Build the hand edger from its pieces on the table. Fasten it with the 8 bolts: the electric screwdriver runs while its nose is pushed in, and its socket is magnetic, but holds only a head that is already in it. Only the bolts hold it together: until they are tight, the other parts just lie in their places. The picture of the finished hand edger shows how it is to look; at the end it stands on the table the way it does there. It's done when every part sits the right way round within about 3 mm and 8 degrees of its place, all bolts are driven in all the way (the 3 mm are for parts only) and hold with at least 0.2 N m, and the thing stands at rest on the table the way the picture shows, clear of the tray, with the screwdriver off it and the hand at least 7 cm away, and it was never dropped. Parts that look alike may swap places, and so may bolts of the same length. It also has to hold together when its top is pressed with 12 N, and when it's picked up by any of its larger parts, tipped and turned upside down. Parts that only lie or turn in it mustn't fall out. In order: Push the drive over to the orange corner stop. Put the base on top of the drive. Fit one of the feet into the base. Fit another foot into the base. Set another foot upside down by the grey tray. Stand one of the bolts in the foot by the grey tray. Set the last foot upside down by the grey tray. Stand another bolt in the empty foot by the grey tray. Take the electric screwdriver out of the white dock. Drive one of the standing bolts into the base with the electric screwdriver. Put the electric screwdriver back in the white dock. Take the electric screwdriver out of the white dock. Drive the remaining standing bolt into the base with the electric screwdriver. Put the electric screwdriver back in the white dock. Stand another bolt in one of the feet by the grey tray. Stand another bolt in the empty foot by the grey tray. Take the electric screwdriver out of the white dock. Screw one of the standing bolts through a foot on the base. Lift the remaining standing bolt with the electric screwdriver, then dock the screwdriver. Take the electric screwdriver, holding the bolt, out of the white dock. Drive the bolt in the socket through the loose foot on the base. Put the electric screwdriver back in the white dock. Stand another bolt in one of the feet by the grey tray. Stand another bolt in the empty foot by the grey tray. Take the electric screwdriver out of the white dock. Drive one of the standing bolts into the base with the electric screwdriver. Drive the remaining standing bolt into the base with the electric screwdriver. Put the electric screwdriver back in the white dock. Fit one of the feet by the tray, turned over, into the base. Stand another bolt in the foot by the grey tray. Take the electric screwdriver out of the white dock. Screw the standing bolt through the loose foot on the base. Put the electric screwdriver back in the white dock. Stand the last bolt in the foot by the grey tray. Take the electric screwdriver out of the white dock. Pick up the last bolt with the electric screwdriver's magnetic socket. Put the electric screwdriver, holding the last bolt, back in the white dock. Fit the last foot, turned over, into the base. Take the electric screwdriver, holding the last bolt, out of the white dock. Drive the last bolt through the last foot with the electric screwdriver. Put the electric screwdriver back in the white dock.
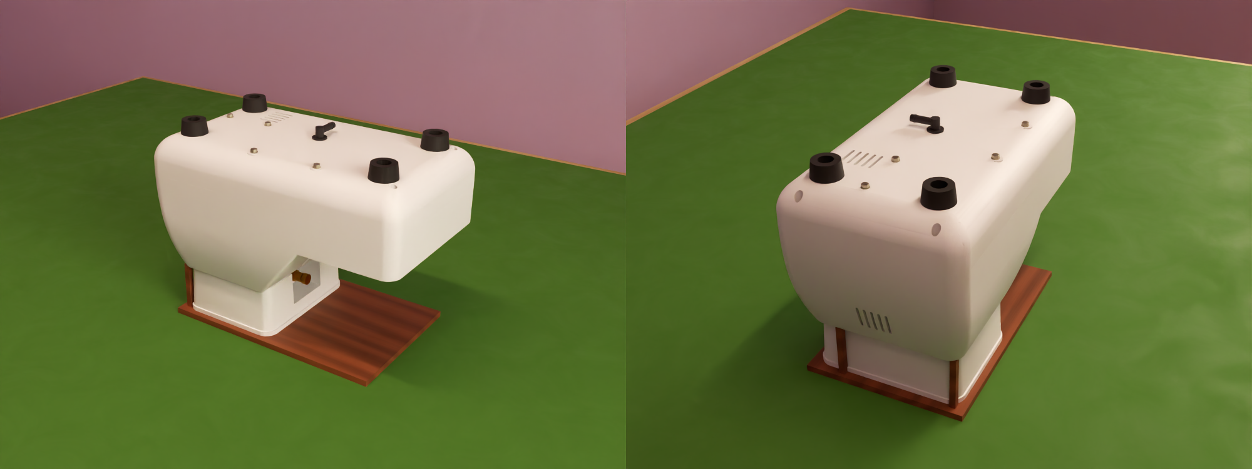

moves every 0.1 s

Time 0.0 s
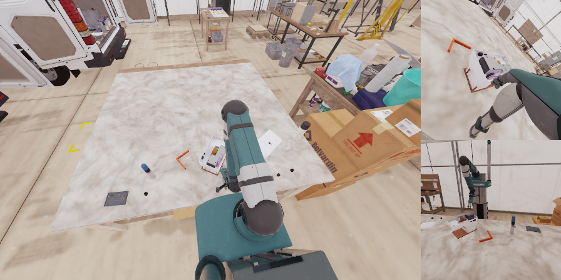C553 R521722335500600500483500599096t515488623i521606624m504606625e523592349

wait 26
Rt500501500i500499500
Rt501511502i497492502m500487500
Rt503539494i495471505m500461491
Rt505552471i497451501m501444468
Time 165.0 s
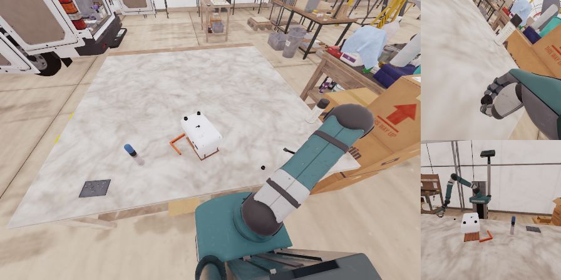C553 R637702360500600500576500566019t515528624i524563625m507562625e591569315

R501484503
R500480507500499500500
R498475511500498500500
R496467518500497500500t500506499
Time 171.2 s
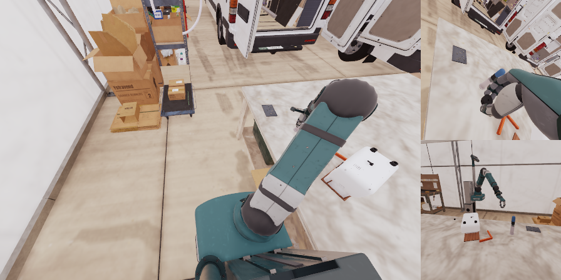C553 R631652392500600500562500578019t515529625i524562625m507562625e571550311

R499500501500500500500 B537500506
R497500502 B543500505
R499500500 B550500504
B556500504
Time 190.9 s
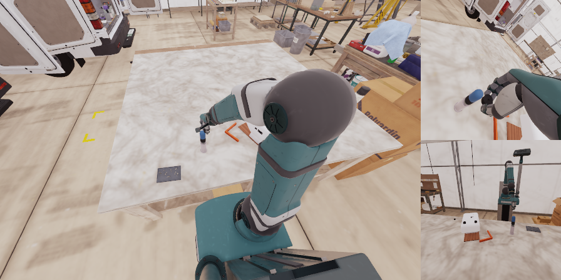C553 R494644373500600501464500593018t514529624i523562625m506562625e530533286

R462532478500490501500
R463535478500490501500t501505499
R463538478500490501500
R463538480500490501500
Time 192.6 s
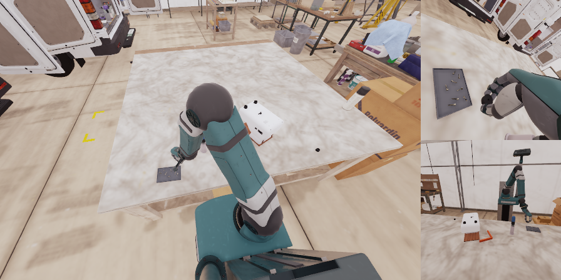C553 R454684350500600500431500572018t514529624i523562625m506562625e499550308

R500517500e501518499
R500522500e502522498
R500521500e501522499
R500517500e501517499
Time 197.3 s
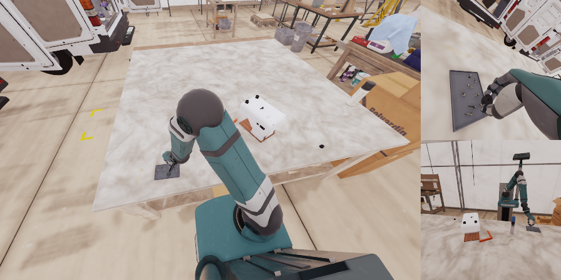C553 R442685342500600500423500563018t514529624i523562625m506562625e494552304

R456502468499489500500
R457503469500489500500
R460503473500490500500
R472505480500494500500
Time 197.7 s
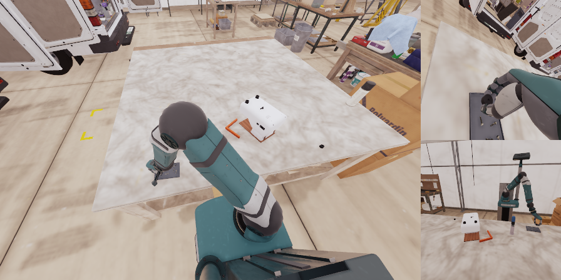C553 R424686330501600500413501550018t514529624i523562625m506562625e485555299

R484507488500497501500
R493505494
Rt501505499
R500500499500500500500
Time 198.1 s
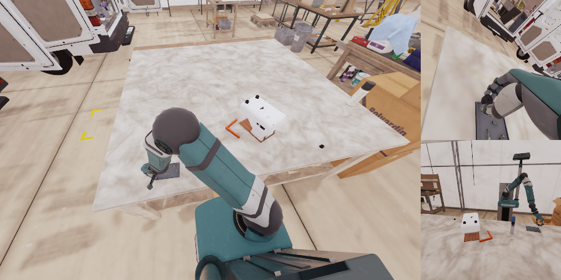C553 R420688327500600500412501547018t514529624i523562625m506562625e483557298

hold
hold
hold
hold
Rt500505499
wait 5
R500502500
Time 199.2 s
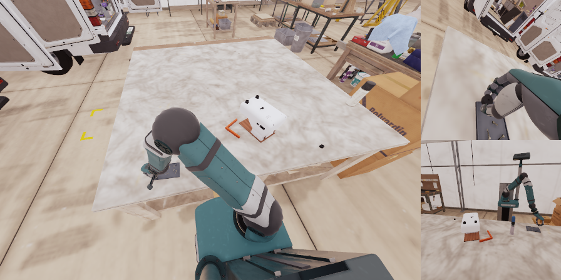C553 R420688327501600500412501547018t514529624i523562625m506562625e482557298

R500508500
R500513500
R499514500
R499513500
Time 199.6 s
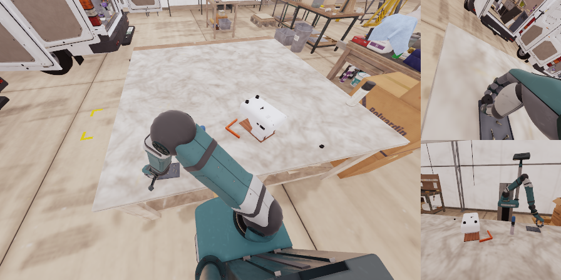C553 R420692327501600500412501547018t514529624i523562625m506562625e480560299

R500510500
R500506500
R500502500
hold
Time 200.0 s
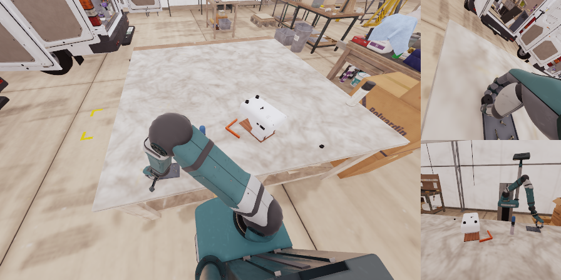C553 R419696327500600500412501547018t514529624i524562625m506561625e478563300

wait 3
Rt500502500i500499500m500499500
Rt500499500i500501500m500501500
Rt500497500i500503500m500503500
Rt500497500i500503500m500503500
hold
Rm500502500
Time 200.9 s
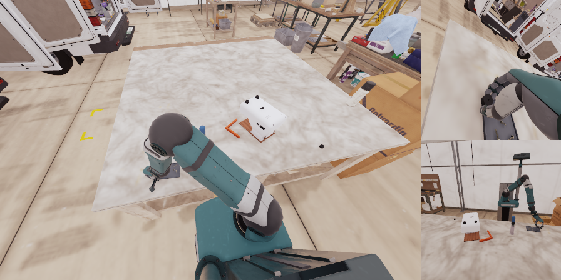C553 R419696327500600500412501547024t514526624i524565625m506564625e478563300

Rt501497500i500504500m500507500
Rm500508501
Ri500504500m500508501
Rt500498500i500503501
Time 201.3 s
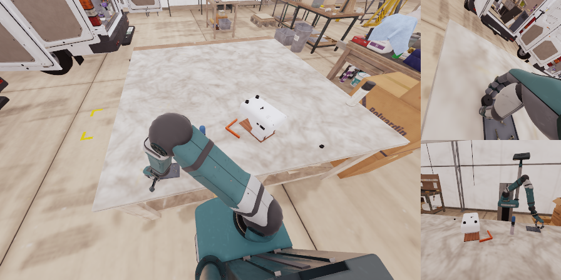C553 R419696327500600500412501547033t515523624i524569625m506572625e478563300

Rt500496500i500505501m500503500
Ri500504500
hold
hold
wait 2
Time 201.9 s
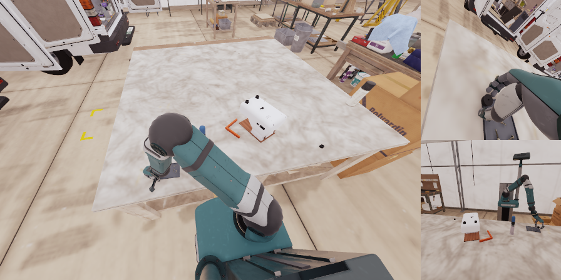C553 R419696327500600500412501547040t515520624i524574625m506574625e478563300

R501494500
R502486500
R503482500
R504483499
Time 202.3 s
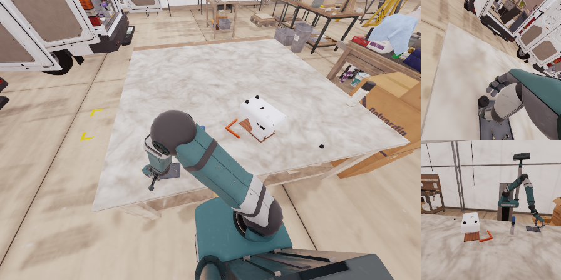C553 R420691327500600500412500547040t515520624i524574625m506574625e481559298

R503489499
hold
hold
R500500500
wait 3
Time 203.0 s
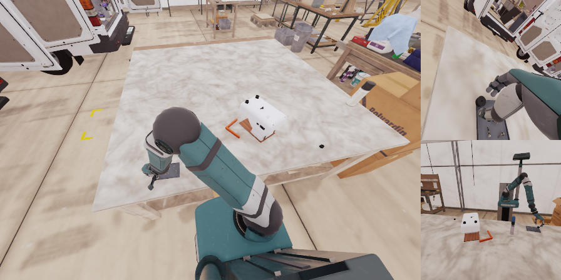C553 R421688327501600500412501547040t515520624i524574625m506574625e483557297

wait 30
Rt500497500i499504501m500497498
Rt500488501i497514502m499484489
Rt501478501i496524501m499473472
Rt501477500i494523499m500476461
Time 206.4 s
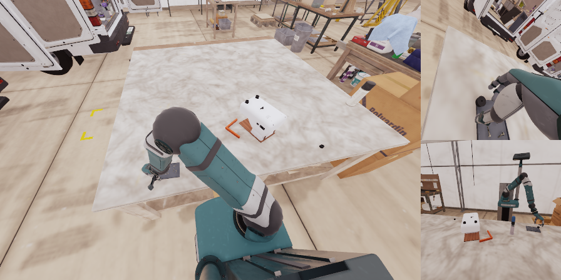C553 R421688327501600500412501547055t515503626i520594627m505552605e483557297

Rt500480497i494517496m501486467
Rm501496478
Rt500494498m501499491
Rm500500495
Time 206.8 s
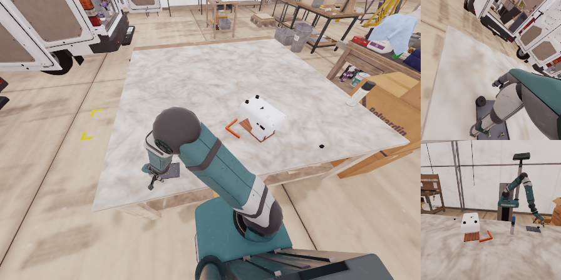C553 R421688327501600500412501547070t515489623i515603625m506544576e483557297

hold
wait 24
Rt500504501i500497501
R505500504500502500500t500516501i500487501
R512500510499505501500t500517498
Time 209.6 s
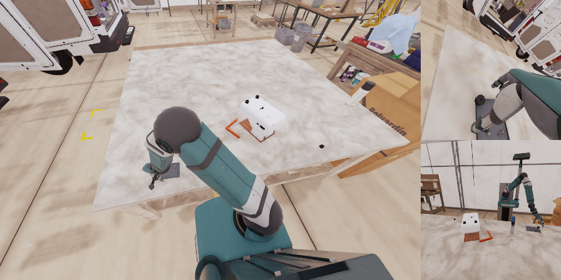C553 R422688328500600499413501549057t515498624i515595626m506544575e483557298

R521500517498508501500t500514495i500489496
R528500524498511501500t500511489i500490488
R532499527498513502500t501511485i501488483
R535498529498514502500t501512488i501490487
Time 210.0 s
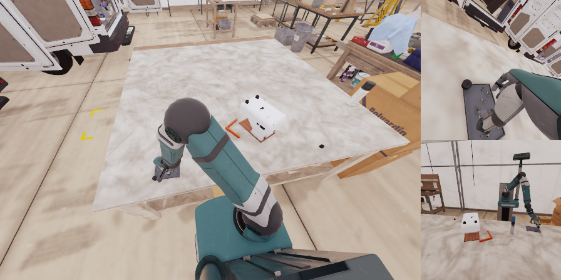C553 R434688337497600496423500563032t516514611i516579611m506544575e488555302

R534498529498514502500t501512493i501490493
R531499529498513502500t501509497i501490498
R524500525498511501500t501511499i501488500
R518501518499508501500t500507500i501488500
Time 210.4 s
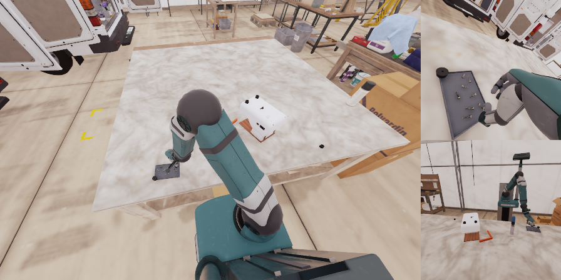C553 R445687348494600494435500576013t517527606i517566608m506544575e494554308

R511501510500504500500t500505500i501490500
Rt501505500i501494500
Rt500505500
R501500501t500499500i501497499
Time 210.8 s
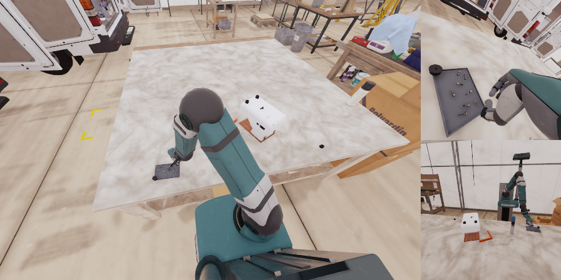C553 R447688349494600494437501578002t518534607i518559608m506544574e495554309

Rt500502497i501492496m500500497
Rt501508494i502488493
Rt501511494i502489494m500500497
Rt500496502i499506503m500500499
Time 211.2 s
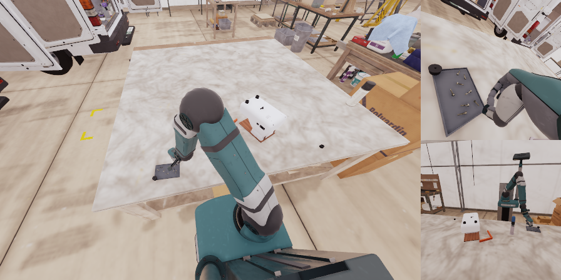C553 R447688349494600494437501578000t518538603i520550604m506544571e495554309

Rt499499502m500500502
Rt500499502
Rt500501502m500500502
Rm500500502
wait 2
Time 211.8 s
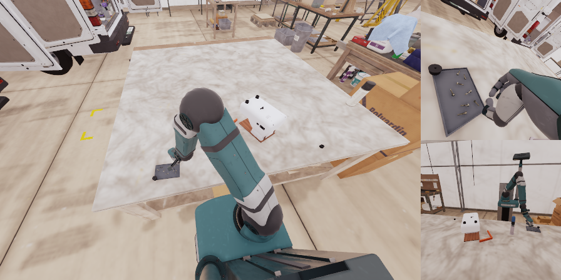C553 R447688349494600494437501578000t518536607i519557607m506543574e495554309

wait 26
R500503500t500501499
R500512501t500503498i500498499m500500498
R499520501t500504498i500496499m500500497
R499522500t501505498i501495498m500500497
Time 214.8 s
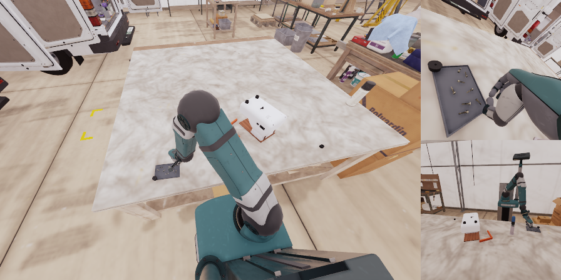C553 R447693350494600494437501578000t518539605i519556607m506543573e493557312

R498520499m500500497
R498515499t500503499i500497499m500500497
R498511499500499500500t500503499i500497499m500500497
R497506498m500500497
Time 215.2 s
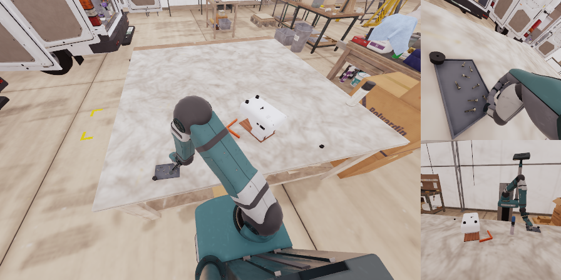C553 R446700349494600494436501577000t518541605i519553606m506543569e489563315

R496502496500499500500t500504499m500500497
R495500495500498500500m500500497
R494500495i500496499m500500497
R494500494500498500500i501496498
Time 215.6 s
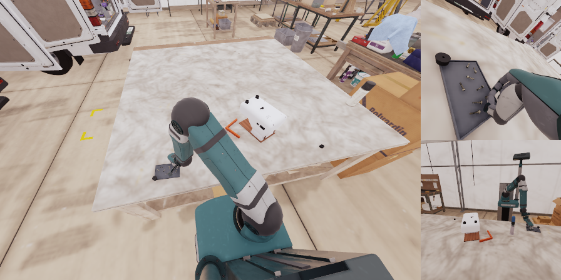C553 R444700348494600494435501576000t518542605i519553607m506544565e488563314

R493500493500498500500i501496498m500501498
R492500493500498500500t501504498
R492500493500498500500m500501499
R492500492500497500500m500501499
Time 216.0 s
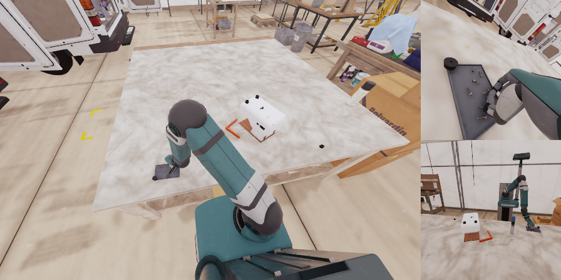C553 R441700345494600494432501574000t518542605i520553607m506545563e486564312

R492500492500497500500
R492500493500498500500
R493499494500498500500
R496493497
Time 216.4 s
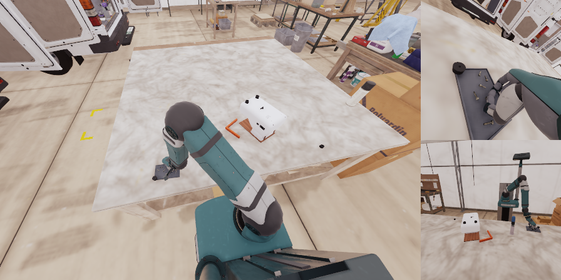C553 R438700342495600493429501571000t518542605i520553607m506545563e484564311

R501486501
R505479506500502501500
R507476509500503501500
R507478509500503500500
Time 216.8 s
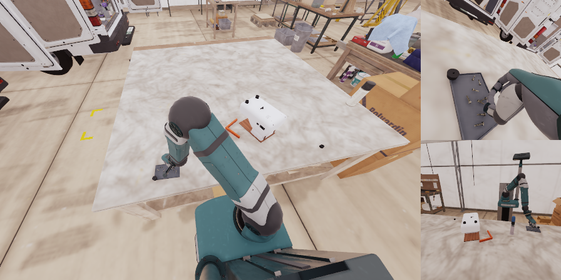C553 R439692344494600494431500572000t518542605i520553607m506545563e489558308

R506484508
R503492505
R501498502
hold
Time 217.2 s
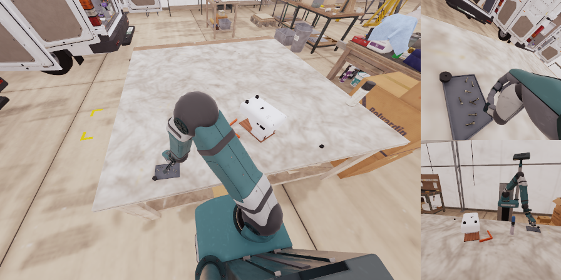C553 R441688346494600494432500574000t518542605i520553607m506545563e492555307

hold
hold
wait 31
R500504499
R499512496
